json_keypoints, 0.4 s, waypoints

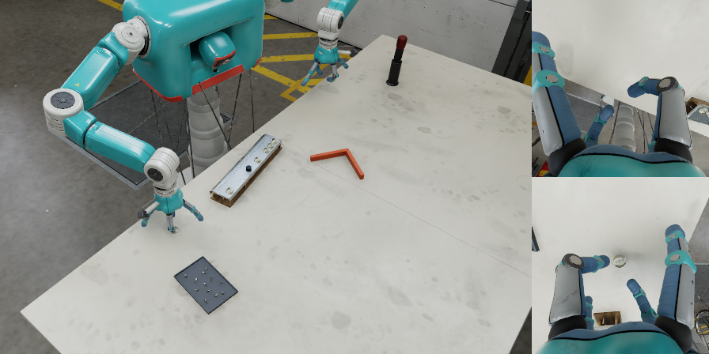R 462 -433 41, -1 0 -100, -84 55 1, 38, tips 0 -28 120, 77 0 121, 0 23 119, -78 0 121. L 338 289 140, 0 0 -100, 99 -12 0, 30, tips 0 22 111, 96 0 108, 0 -22 111, -93 0 112. Base. Camera 1307 -829 1091, -54 47 -70, 66 75 0
{"right": {"points": [463.7, -433.1, 160.7, 486.2, -448.8, 40.4, 438.0, -417.3, 41.0], "thumb": [0.0, -28.1, 120.3], "index": [77.1, 0.0, 121.4], "middle": [0.0, 22.9, 119.3], "ring": [-77.8, 0.0, 121.0]}, "left": {"points": [337.9, 288.9, 260.1, 362.8, 286.0, 140.1, 313.2, 292.2, 140.0], "thumb": [0.0, 21.8, 111.0], "index": [96.3, 0.0, 108.3], "middle": [0.0, -21.7, 111.2], "ring": [-92.8, 0.0, 111.5]}, "base": [0.0, 0.0, 0.000]}

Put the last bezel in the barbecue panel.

{"right": {"points": [462.5, -434.0, 160.3, 481.7, -452.2, 40.1, 441.2, -415.7, 40.4], "thumb": [0.0, -25.1, 112.7], "index": [96.1, 0.0, 108.9], "middle": [0.0, 24.1, 111.3], "ring": [-96.4, 0.0, 108.4]}, "left": {"points": [337.9, 288.9, 260.0, 362.7, 286.0, 140.1, 313.3, 292.2, 140.0], "thumb": [0.0, 21.3, 111.0], "index": [96.0, 0.0, 108.6], "middle": [0.0, -21.8, 111.1], "ring": [-95.7, 0.0, 108.8]}, "base": [0.0, 0.0, -0.001]}
